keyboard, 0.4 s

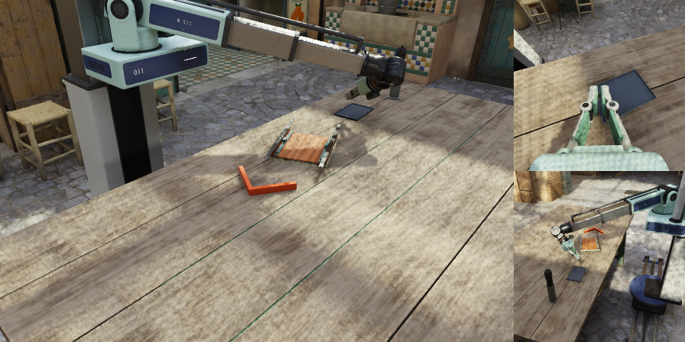R 339 521 1465, -39 59 71, 87 0 49, 5. Base. Camera 610, 0 50 87, 100 0 0

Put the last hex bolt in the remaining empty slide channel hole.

> a10 f2 s23 k9 q12 l7 x3
